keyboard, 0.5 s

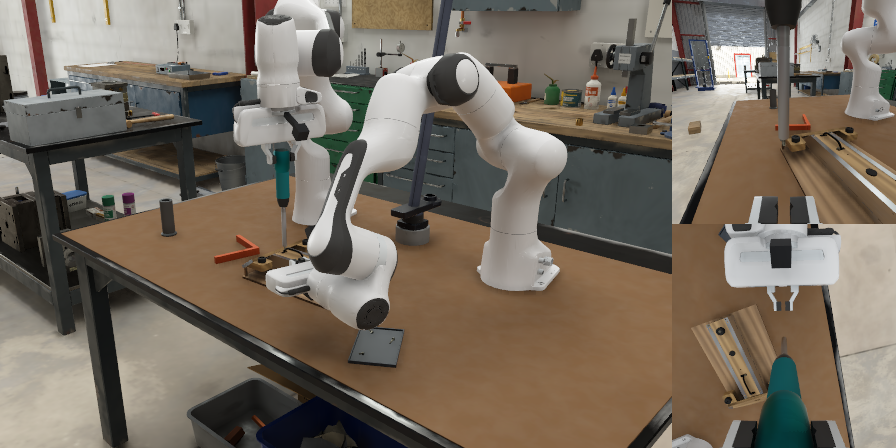R -120 322 1377, 1 100 -2, -86 0 -50, 34. L -88 547 1325, -52 -1 85, 85 0 53, 8. Camera 686, 0 33 95, 100 1 0

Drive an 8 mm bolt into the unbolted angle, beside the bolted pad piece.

R> x34 L> d10 s6 k6 j1
